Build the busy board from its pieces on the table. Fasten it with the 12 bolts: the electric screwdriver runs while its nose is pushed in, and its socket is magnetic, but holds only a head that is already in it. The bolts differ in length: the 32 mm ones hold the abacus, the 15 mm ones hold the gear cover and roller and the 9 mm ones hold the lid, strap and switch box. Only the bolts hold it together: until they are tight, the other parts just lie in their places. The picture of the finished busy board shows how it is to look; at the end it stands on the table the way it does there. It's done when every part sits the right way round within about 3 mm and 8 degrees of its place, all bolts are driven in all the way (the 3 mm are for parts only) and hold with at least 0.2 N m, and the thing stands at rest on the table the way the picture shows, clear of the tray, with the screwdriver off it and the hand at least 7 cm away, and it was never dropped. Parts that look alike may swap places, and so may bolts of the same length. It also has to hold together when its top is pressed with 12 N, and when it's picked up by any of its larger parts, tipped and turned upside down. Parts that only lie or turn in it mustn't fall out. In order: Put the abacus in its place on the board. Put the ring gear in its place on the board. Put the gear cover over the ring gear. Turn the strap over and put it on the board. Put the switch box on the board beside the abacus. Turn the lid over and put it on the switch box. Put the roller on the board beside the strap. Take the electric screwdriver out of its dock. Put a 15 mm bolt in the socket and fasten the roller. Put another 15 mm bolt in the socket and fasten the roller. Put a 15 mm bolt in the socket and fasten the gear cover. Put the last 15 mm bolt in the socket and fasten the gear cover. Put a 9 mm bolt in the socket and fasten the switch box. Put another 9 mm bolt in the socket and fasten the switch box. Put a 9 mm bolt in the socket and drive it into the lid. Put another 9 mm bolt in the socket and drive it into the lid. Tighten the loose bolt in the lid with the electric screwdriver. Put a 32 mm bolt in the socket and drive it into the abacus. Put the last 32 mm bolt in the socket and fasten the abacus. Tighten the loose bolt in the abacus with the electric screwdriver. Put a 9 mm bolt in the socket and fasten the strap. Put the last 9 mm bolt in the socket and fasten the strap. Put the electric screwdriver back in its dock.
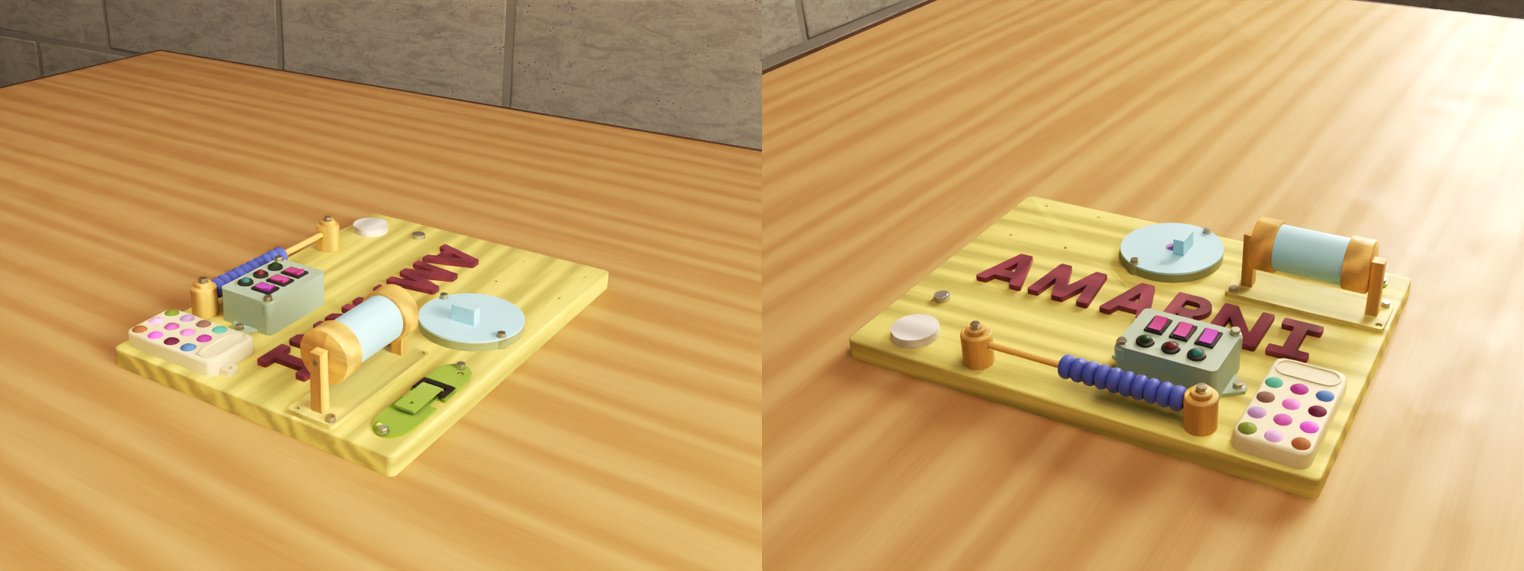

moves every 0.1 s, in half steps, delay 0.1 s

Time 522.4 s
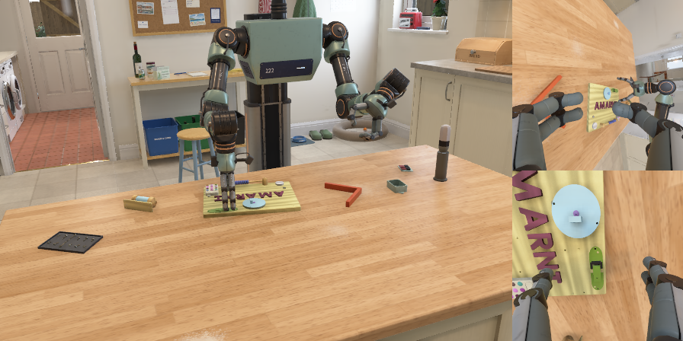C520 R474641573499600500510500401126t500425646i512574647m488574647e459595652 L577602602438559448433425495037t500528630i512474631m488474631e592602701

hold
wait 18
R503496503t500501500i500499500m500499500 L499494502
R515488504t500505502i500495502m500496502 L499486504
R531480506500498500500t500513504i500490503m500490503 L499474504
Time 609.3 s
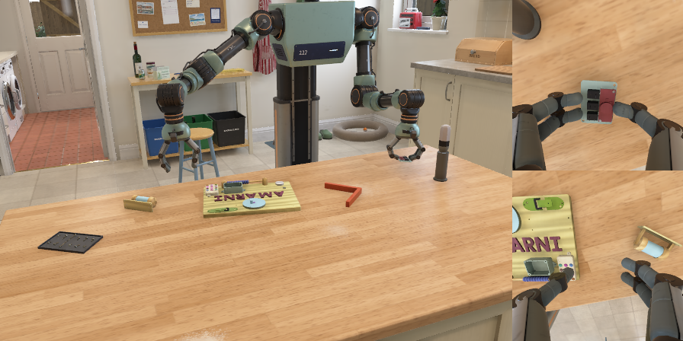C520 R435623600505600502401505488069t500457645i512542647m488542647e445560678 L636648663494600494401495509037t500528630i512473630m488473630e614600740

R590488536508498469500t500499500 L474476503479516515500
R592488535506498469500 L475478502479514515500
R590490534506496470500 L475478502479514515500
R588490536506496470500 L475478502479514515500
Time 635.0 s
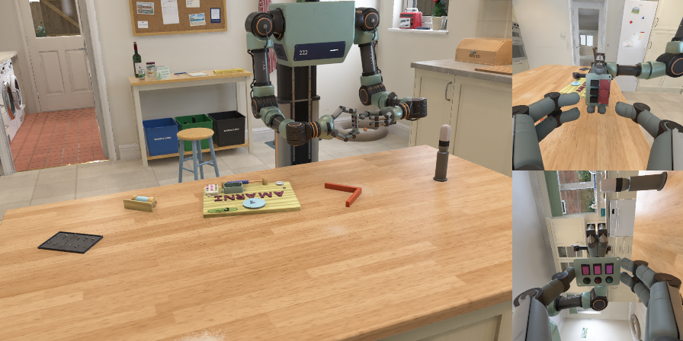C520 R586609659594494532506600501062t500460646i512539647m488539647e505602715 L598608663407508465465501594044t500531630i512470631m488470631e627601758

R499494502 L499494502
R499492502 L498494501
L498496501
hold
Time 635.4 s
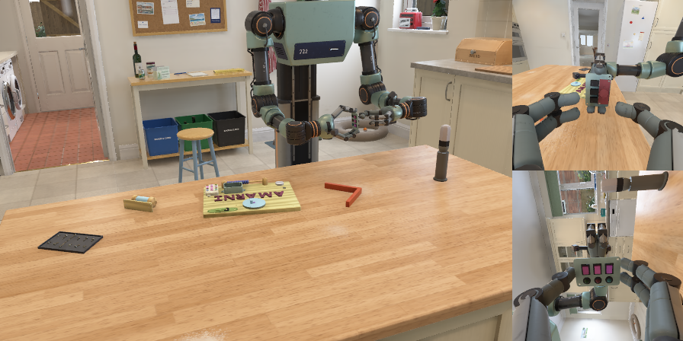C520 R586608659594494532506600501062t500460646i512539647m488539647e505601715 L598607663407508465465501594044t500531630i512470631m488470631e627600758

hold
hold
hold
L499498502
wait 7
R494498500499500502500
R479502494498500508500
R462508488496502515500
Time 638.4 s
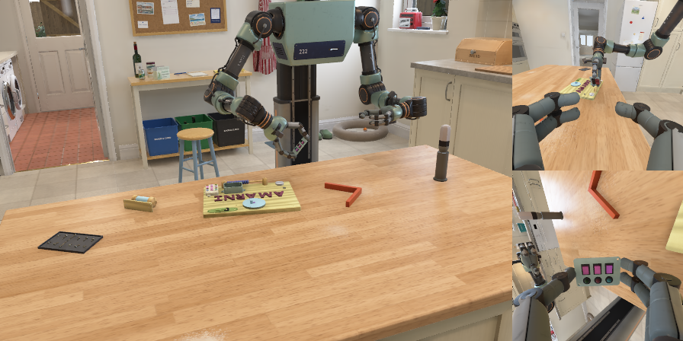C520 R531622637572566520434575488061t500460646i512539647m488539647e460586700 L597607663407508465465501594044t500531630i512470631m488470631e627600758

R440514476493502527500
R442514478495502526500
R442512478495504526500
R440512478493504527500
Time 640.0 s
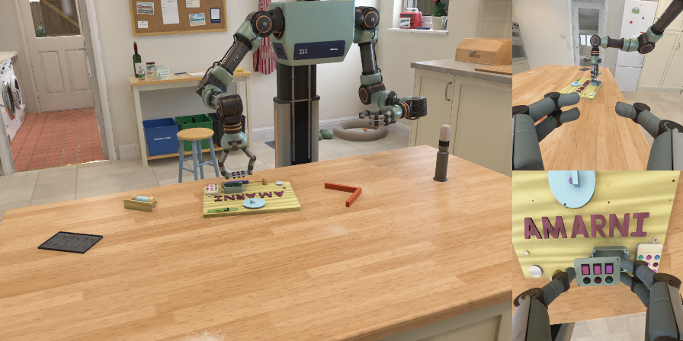C520 R478637614504600501401504488061t500460646i512539647m488539647e454578690 L597607663407508465465501594044t500531630i512470631m488470631e627600758

R485502496
hold
hold
hold
hold
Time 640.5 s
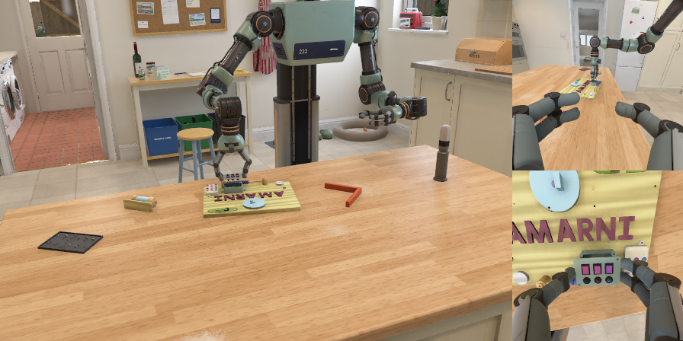C520 R474638613499600500401499488061t500460646i512539647m488539647e455578690 L597607663407508465465501594044t500531630i512470631m488470631e627600758

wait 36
Rt500504500
hold
hold
Rt500503499
hold
hold
hold
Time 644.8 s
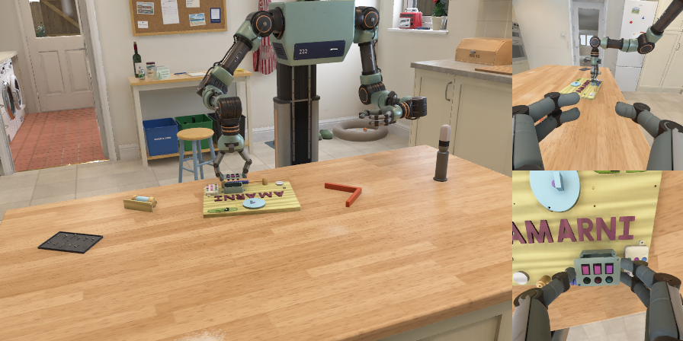C520 R474638613499600500401499488061t500461646i512539647m488539647e455578690 L597607663407508465465501594044t500531630i512470631m488470631e627600758

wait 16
R499498502
R499506502
R498518501499500498500
R498522501
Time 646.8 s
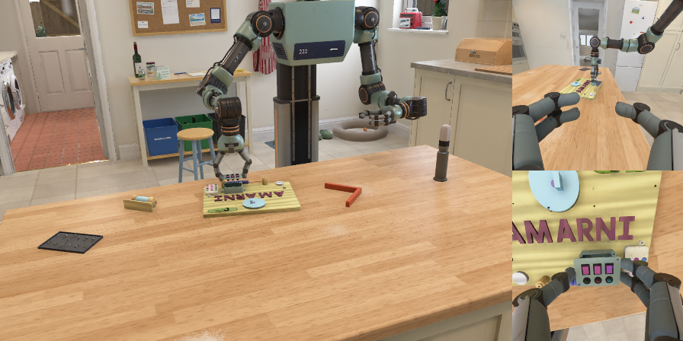C520 R474638613499600500401499488061t500461645i512539647m488539647e455578690 L597607663407508465465501594044t500531630i512470631m488470631e627600758

R499516502
R501508502
R501502502
hold
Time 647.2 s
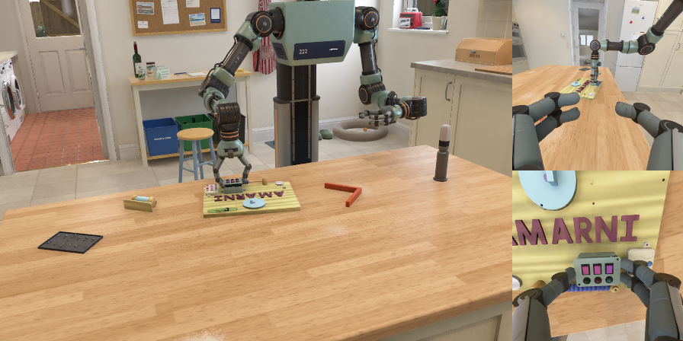C520 R474643613500600500401500488061t500461645i512539647m488539647e456580691 L597607663407508465465501594044t500531630i512470631m488470631e627600758

hold
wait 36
R499498502498502501500
hold
R501500502499500502500
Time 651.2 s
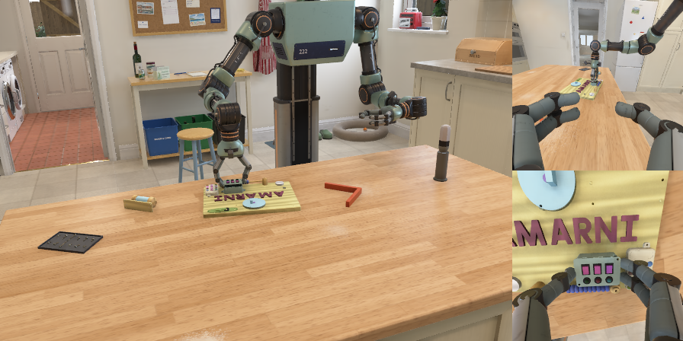C520 R474643613499600499401499489061t500461645i512539647m488539647e456580691 L597607663407508465465501594044t500531630i512470631m488470631e627600758

R501502502
R501502502
R500502500
R499502502
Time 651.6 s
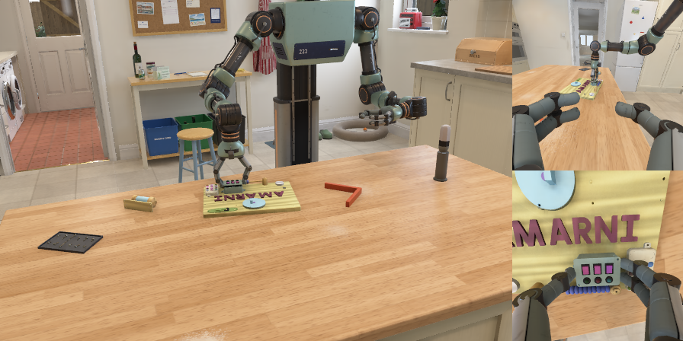C520 R474644613499600499401499489061t500461645i512539647m488539647e456580691 L597607663407508465465501594044t500531630i512470631m488470631e627600758

R501502502
R501502502
hold
R499500502
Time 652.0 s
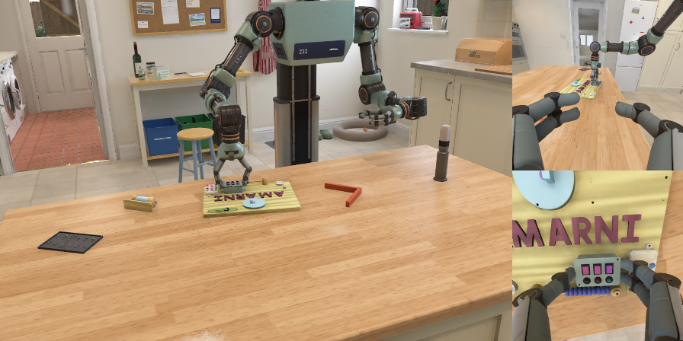C520 R474645613499600499401499489061t500461645i512539647m488539647e457581691 L597607663407508465465501594044t500531630i512470631m488470631e627600758

R499500502
R501502502
Rt500503500i500497500m500497500
R499500502
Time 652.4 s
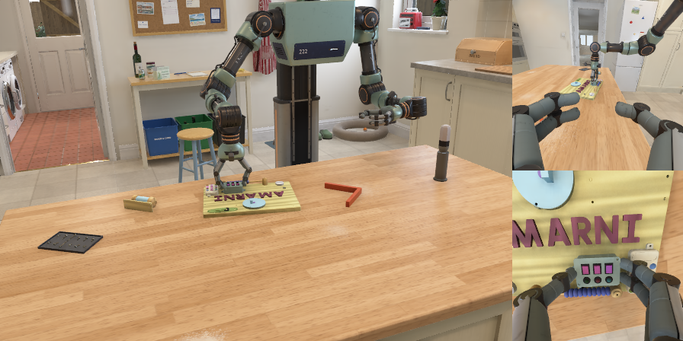C520 R474645613499600499401499489059t500462645i512538647m488538647e457581691 L597607663407508465465501594044t500531630i512470631m488470631e627600758

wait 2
Rt500502500i500498500m500499500
Rt500501500i500499500m500499500
Rt500499500i500501500m500501500
Rt500497500i500503500m500503500
Rt500496500i500505500m500505500
Rt500495500i500505500m500506500
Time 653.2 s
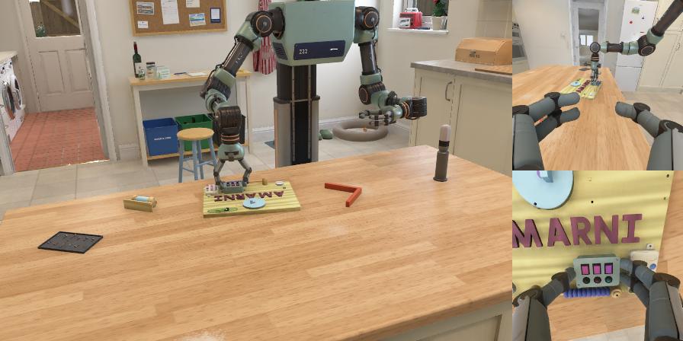C520 R474645613499600499401499489061t500460645i512538647m488538647e457581691 L597607663407508465465501594044t500531630i512470631m488470631e627600758

R501498502i500504500m500504500
hold
hold
hold
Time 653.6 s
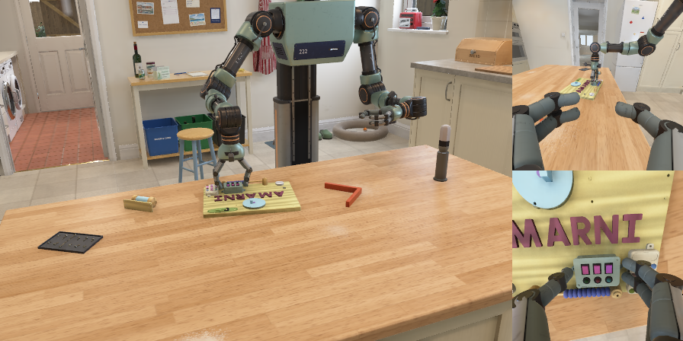C520 R474646613499600499401499489071t500455645i512543647m488543647e457581691 L597607663407508465465501594044t500531630i512470631m488470631e627600758

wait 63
R503498490
R502496476
R503496466
R501496465
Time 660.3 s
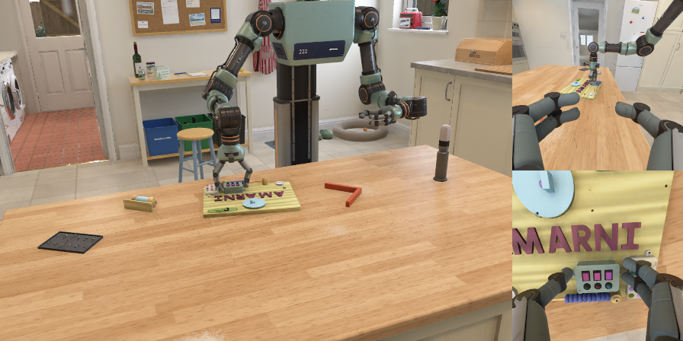C520 R474645609499600499401499489071t500455645i512543647m488543647e460582689 L597607663407508465465501594044t500531630i512470631m488470631e627600758

R491496473
R476496483
R465496491
R464496497
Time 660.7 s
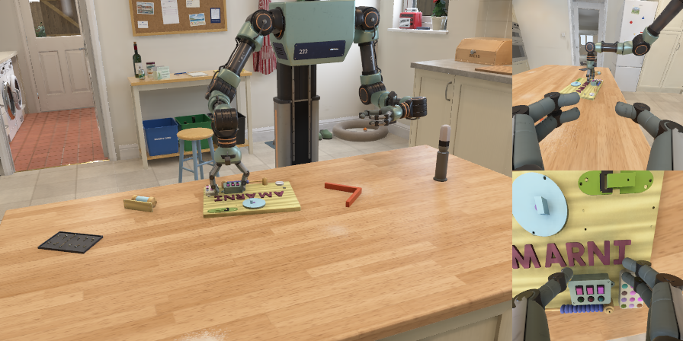C520 R471645603499600499401499489071t500455645i512543647m488543647e463581683 L597607663407508465465501594044t500531630i512470631m488470631e627600758

R469496500
R476498506
R485498508
R496496507
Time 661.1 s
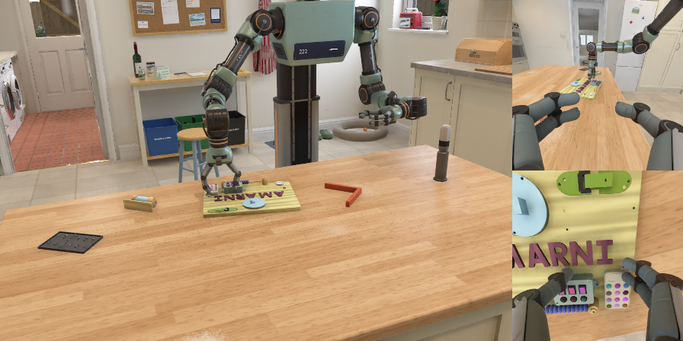C520 R464645603499600499401499489071t500455645i512543647m488543647e460578683 L597607663407508465465501594044t500531630i512470631m488470631e627600758

R500496506
R500498506
R500498506
R500498506
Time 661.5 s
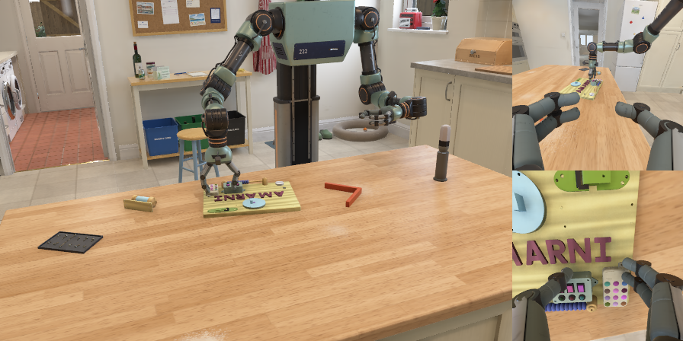C520 R464645604499600499401499489071t500455645i512543647m488543647e458578684 L597607663407508465465501594044t500531630i512470631m488470631e627600758

R500498506
hold
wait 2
R500496500
R501496496
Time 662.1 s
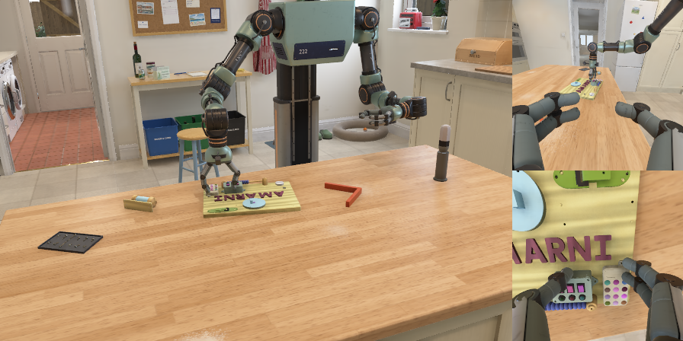C520 R464645605499600499401499489071t500455645i512543647m488543647e458578685 L597607663407508465465501594044t500531630i512470631m488470631e627600758

hold
hold
hold
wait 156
R501486502
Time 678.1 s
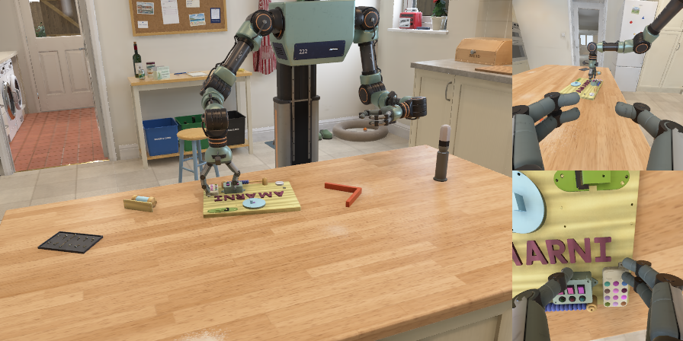C520 R464645604499600499401499489071t500455645i512543647m488543647e458578684 L597607663407508465465501594044t500531630i512470631m488470631e627600758

R500472500
R489462503500490500500
R473456507500476500500t500501500i500499500m500499500
R456464509501460498500
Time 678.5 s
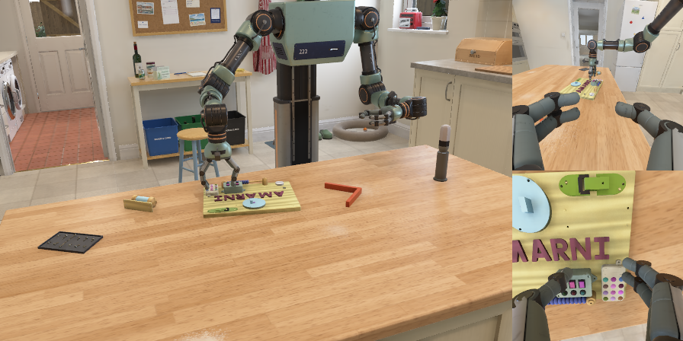C520 R463640604499600499401499486071t500455645i512543647m488543647e456576684 L597607663407508465465501594044t500531630i512470631m488470631e627600758

R444474508501448498500
R439482511502444499500t500504500i500498500m500498500
R439484511502444501500t500502500
R439482511500442500500t500503500i500498500m500498500
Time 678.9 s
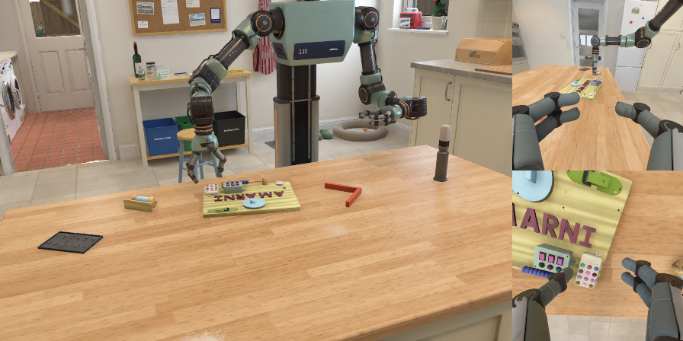C520 R452635605500600499412500452069t500457645i512543647m488542647e447568685 L597607663407508465465501594044t500531630i512470631m488470631e627600758

R439482511501442498500t500500501
R440482509501444498500t500500501
R442486509500444500500t500499500
R448488509500452500500
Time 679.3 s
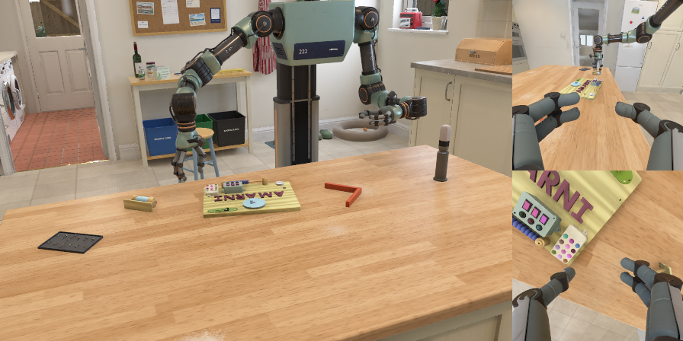C520 R439632607501600500440501420066t500458646i512541647m488541647e441561686 L597607663407508465465501594044t500531630i512470631m488470631e627600758

R461490508500464500500
R480492507500478500500
Rt500501500
hold
